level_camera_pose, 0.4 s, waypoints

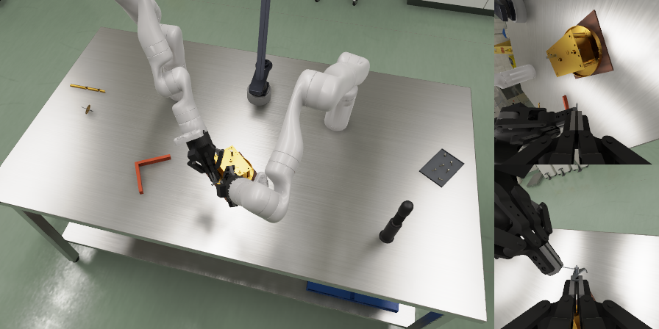R -117 1060 668, 36 72 -60, -92 39 -8, 1. L -77 1041 628, -36 71 61, 7 67 -74, 0. Camera 1235, -1 83 56, 100 1 0
R471765417536572440408539492001 L481760407464571561507567426000

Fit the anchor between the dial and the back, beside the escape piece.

R471765417536572440408539492016 L481760407464571560507567426000
